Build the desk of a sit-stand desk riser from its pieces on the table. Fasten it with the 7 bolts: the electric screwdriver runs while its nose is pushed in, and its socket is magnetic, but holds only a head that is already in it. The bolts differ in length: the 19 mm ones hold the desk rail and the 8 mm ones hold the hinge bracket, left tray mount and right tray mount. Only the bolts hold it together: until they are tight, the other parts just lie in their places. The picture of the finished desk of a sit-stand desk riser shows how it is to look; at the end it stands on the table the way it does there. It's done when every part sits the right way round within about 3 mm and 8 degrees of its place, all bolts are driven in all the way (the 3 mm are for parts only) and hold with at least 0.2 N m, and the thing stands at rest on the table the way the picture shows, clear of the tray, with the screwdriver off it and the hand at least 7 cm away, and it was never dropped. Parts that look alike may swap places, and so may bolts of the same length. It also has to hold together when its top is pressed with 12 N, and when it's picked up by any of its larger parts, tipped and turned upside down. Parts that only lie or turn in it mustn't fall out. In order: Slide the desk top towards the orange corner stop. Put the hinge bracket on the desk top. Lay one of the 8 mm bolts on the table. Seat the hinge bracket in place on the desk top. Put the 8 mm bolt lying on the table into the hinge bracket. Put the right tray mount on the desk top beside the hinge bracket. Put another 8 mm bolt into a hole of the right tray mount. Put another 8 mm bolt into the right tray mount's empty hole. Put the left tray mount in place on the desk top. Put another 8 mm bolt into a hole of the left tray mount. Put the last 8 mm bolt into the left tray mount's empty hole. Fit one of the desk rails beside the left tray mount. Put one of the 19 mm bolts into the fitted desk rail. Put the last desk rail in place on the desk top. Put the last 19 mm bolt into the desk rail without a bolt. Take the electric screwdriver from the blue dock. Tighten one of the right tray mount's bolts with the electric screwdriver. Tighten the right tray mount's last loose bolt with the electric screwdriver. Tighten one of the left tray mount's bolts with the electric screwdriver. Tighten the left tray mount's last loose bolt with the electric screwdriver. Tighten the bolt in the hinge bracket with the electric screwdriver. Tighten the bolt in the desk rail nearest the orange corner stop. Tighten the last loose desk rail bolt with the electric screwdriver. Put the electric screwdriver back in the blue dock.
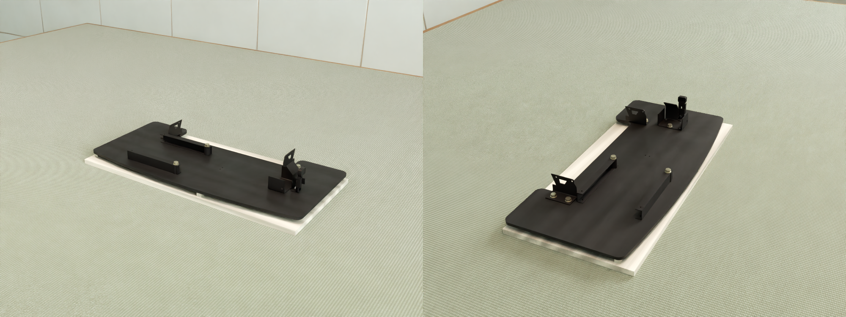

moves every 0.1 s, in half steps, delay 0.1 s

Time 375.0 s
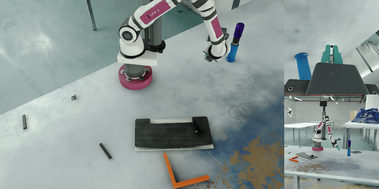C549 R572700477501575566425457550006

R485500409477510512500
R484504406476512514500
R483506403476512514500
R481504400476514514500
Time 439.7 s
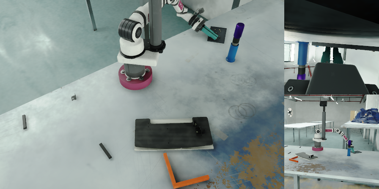C549 R598711533575539446558500581006

R499456486507510499500
R496458470516520495500
R492474452528534491500
R489488434537546487500
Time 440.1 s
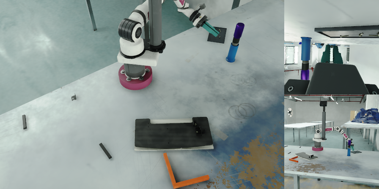C549 R598703529570542443566491575006

R483494424542556482500
R476496420544564479500
R471498422545568477500
R468498427541570477500
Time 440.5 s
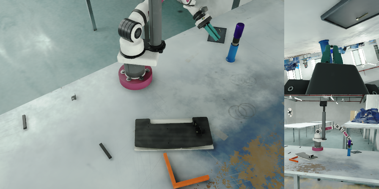C549 R595702516555552434584466543006

R463496431539572476500
R460496432535568474500
R459496431533564475500
R456498427530560475500
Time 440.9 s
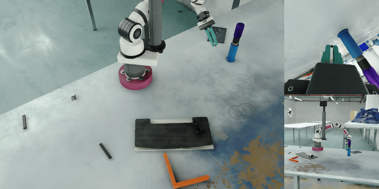C549 R587701499529565430581444483006

R451500424530556475500
R449502419528558475500
R453504416527560476500
R463504415524564477500
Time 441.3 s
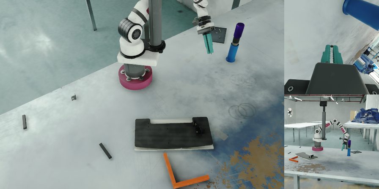C549 R579701485517574435559440446006

R476502413520570477500
R487500413515574477500
R493500414513576477500
R495500415511576476500
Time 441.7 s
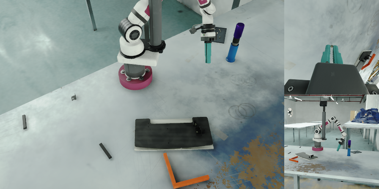C549 R573701467500583443515444418006

R492500415509576475500
R490500416508576474500
R490500416507578476500
R486498414505578475500
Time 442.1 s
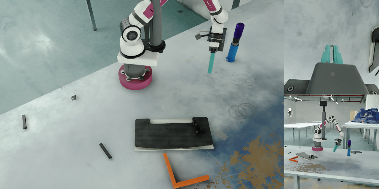C549 R571701449487588454461453421006

R484496415502578476500
R481498416501578478500
R478500417501580478500
R473500418499580477500
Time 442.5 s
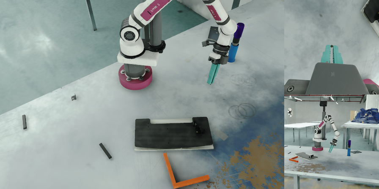C549 R567701432480592468417466455006

R470498419498580478500
R468498418498580478500
R464498420497580480500
R460498420496580482500
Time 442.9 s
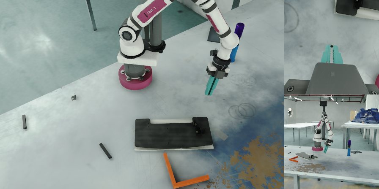C549 R561701415480596481402481509006

R457498421496582482500
R456498423495580481500
R454496426494576483500
R457500437495564488500
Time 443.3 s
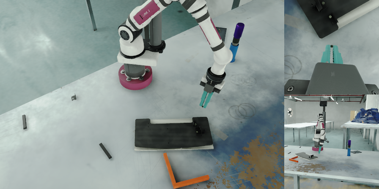C549 R552700400485598490422494562006

R466510454496548491500
R479522472497530494500
R488530489497514496500
R495528497498506499500
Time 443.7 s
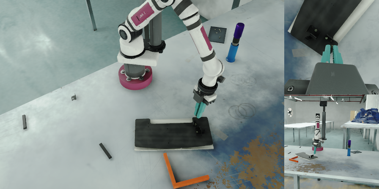C549 R545703390489599493449500586006

R498520499
R500512500
hold
hold
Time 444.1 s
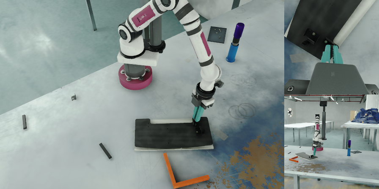C549 R545707390489599493451501587006

hold
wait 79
R503504499502500497500
R503508499503500495500
R501508498503500495500
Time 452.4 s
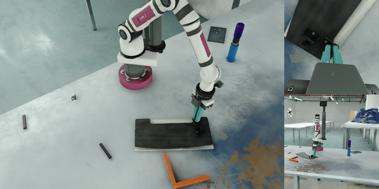C549 R545708390491599493450501587006

hold
hold
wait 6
R500500500502502501500
R501500498506504501500
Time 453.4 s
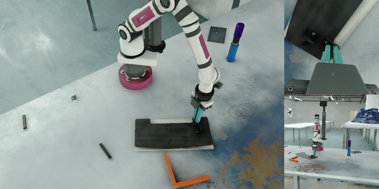C549 R545708390492600494451501587006

R501500498507504499500
hold
hold
hold
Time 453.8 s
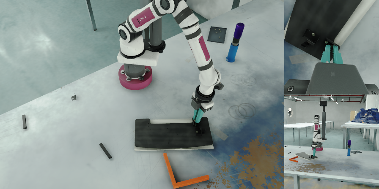C549 R545708389492600498453498588006

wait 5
R500504500
R500510500
R500510500
hold
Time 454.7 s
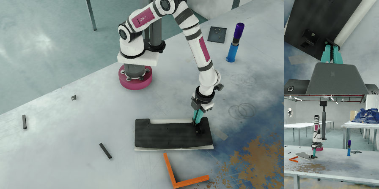C549 R545710389492600498453498588006

hold
hold
hold
hold
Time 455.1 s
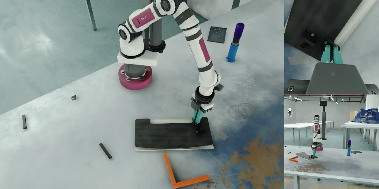C549 R545710389492600498453498588006

hold
hold
R500500500500500500514
R500500500500500500504
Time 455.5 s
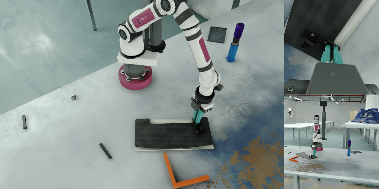C549 R545710389492600498453498588006

hold
hold
hold
hold
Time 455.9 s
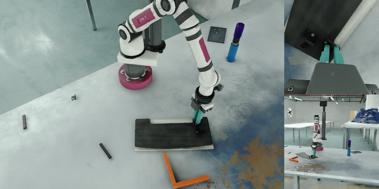C549 R545710389492600498453498588010

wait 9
R500496500
R502486501
R502480501
R500486500
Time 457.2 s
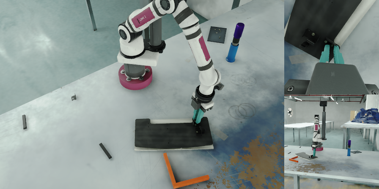C549 R545707389492600498453498588010

hold
R500500500
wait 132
R502488501
R502472501
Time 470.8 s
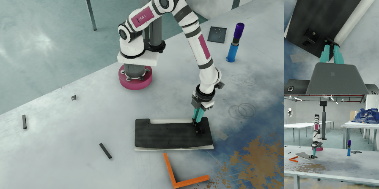C549 R545707389492600498453498588010

R496466495502504501500
R485472487502510501513
R464486475503522504500
R443496463503532506519
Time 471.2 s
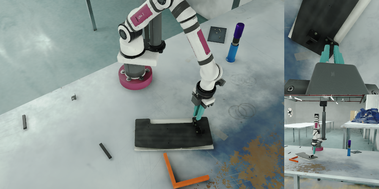C549 R543701388492600499457497590010

R424500455505542507500
R410500452505548507512
R402500454505552507500
R398502457505552507507
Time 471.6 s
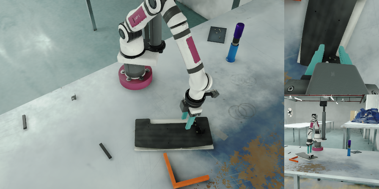C549 R530700380489599505482493598041

R398502461506552510500
R396502469506554510506
R396502476507554508500
R394502484508554509500
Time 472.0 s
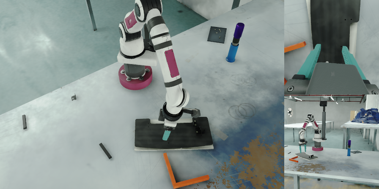C549 R509701372488598515520488597054

R393498490508554509500
R391496498508554509500
R394498505508554509500
R396498510510554510500
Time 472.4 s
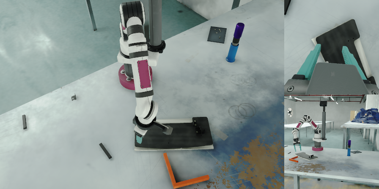C549 R485700370492596527560483578054

R394500516511554509500
R392502520510556506500
R397502524509554508500
R399502533511554509500
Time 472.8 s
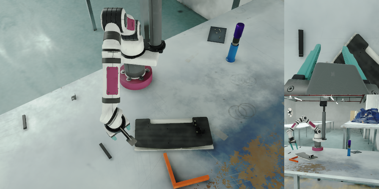C549 R466700373500594535584481551054

R401502541512554507500
R406502546513554505500
R410502550513554505500
R412500551513554505500
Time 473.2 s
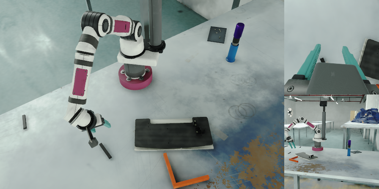C549 R447700380512591540597481514054

R416500556516554504500
R421502559516554504500
R424502565514556503500
R429500570514556503500
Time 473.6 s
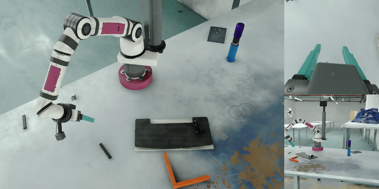C549 R428700392529587541593484468054

R433502579517556503500
R437504584518558501500
R442504587517558498500
R446504589517558498500
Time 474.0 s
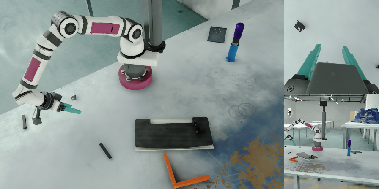C549 R415700406543583536576489436054

R453504588517556498500
R461502581516552495500
R474506566514542496500
R487514548510528499500
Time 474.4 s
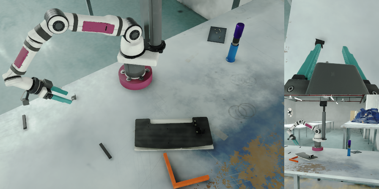C549 R405701423558578524543495410054

R496522528505514498500
R499526513503506499500
R502518505
R502508501
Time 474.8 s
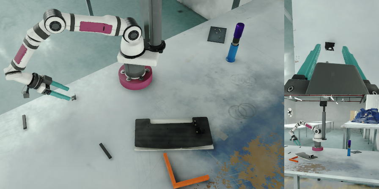C549 R403705430562576518530499405054

hold
hold
hold
hold
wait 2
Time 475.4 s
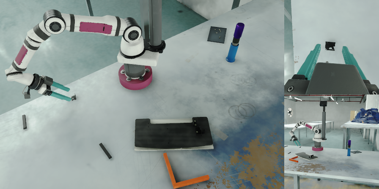C549 R404706430562576519530499405054

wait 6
R502502501
R503506502500500500493
R509512505
R510518506
R512522507502502501493
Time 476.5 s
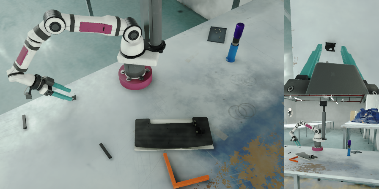C549 R405708431562576519530499405047

R512522507
R510516506
R509510505
R505506503
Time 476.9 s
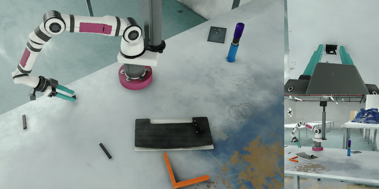C549 R407712432562576519529500404040

R503504502
hold
hold
R498500499500500500493
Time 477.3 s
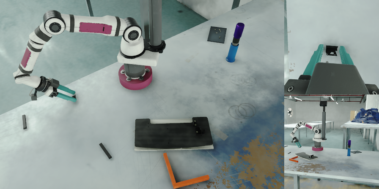C549 R408712432562576519529500404040

hold
R500500500500500500493
R502500501500500500493
R500500500500500500493
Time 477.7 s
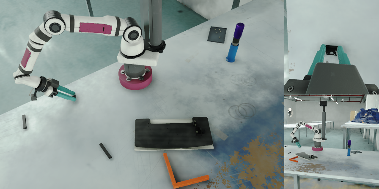C549 R408712432562576519529500404029

hold
hold
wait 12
R500496500
R500486500
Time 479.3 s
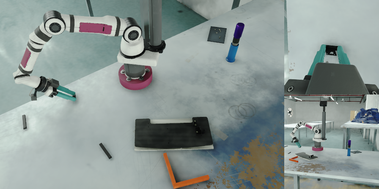C549 R408712432562576519529500404029

R500474500496496500500
R499460497488490498500
R501456494480482495500
R502470492468470491500
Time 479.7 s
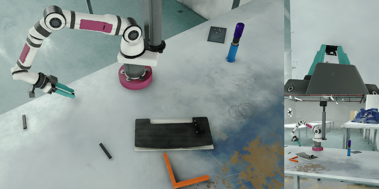C549 R408705432561577517536492407029

R502488492458460490500
R500498491450456490500
R500502491447452493500
R500502491446450495500
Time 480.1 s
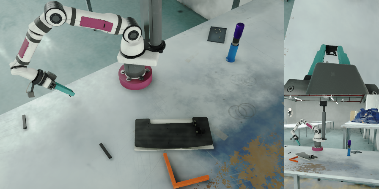C549 R408703430562578511557465426029

R500502491446450497500
R500502491446452497500
R500502491445450499500
R498502492446450502500
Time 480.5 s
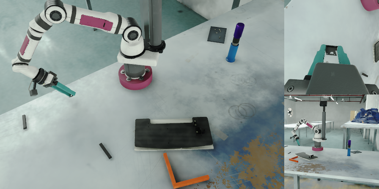C549 R408704429561579501577441476029

R498500492447450505500
R495502493449450506500
R495502493449450506500
R493502492449450508500
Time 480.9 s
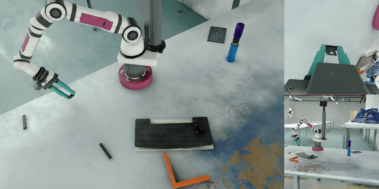C549 R407704428559581493580443521029

R494500490450448511500
R496500491449448513500
R495502493451450514500
R492504493453452515500
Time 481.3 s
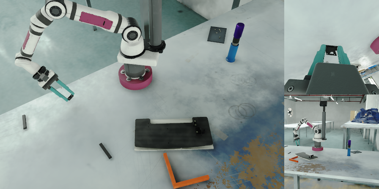C549 R406705426556581485567466566029

R492508493454452516500
R494520494462460515500
R496528495473470512500
R497528498484482507500
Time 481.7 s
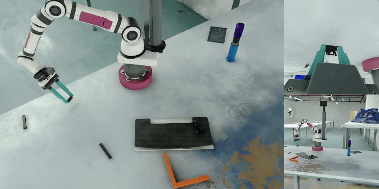C549 R404709425553582477543497590029

R498520499493490505500
R500510500496496503500
hold
hold
